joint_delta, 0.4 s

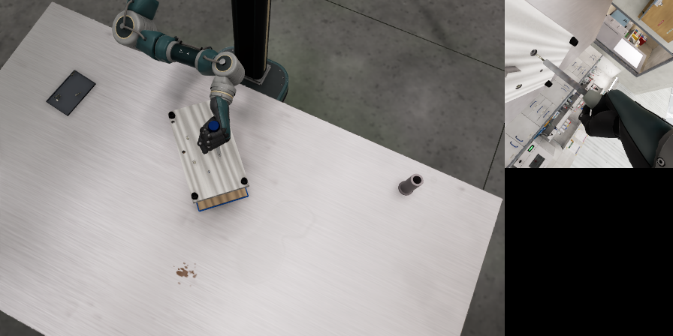R joints 64 -1 -77 94 -15 -79 -18, 610 188 306, 91 -41 -9, 40 91 -13, 0, tips 35 64 102, 20 38 67, 5 37 67, -10 33 63, -22 32 60. Torso joints 694. Base. Camera 885 477 1310, -28 -13 -95, -44 90 1

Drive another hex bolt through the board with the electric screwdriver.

R494502497496496506505500t499501499i500507491m500508494r500508492l499510488 B500500500
